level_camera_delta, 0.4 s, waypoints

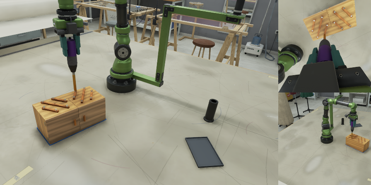R -241 290 774, 1 100 -2, -83 0 -55, 37. Camera 1348, 3 51 86, 100 -6 0

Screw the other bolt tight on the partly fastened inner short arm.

R500501500500500501490
